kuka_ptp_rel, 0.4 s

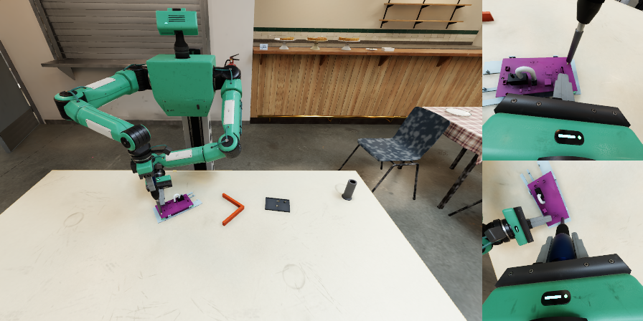R joints 88 18 -95 80 -89 84 -50, 647 -35 950, -2 3 -100, 93 37 -1, 37. L joints 57 4 -100 87 2 -101 -69, 591 -42 790, 80 30 -52, 35 -94 0, 0. Torso joints 647. Base. Camera 1297 308 1510, -83 0 -56, -1 100 1

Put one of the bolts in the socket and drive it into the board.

R: PTP_REL {A1 -0.16, A2 -0.29, A3 -0.04, A4 -0.57, A5 -0.08, A6 -0.11, A7 -0.27}
R: GRIP(0.2)
L: GRIP(0.3)
